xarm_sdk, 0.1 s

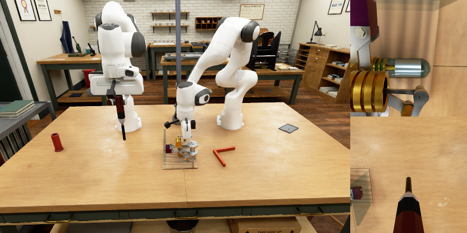R 536 -265 379, 0 -1 -100, 0 -100 1, 28. L 383 15 121, -1 0 -100, -100 -2 1, 17. Camera 1300 -54 674, -90 2 -43, 2 100 -1
right.set_servo_cartesian([536.5, -265.0, 378.9, 179.5, 0.1, -0.1])
right.set_gripper_position(300)
left.set_servo_cartesian([382.5, 14.9, 120.8, 179.2, 0.1, -88.8])
left.set_gripper_position(186)

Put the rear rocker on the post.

right.set_servo_cartesian([536.4, -265.0, 379.8, 179.4, 0.1, -0.1])
right.set_gripper_position(0)
left.set_servo_cartesian([382.5, 14.9, 118.8, 179.2, 0.1, -88.7])
left.set_gripper_position(82)
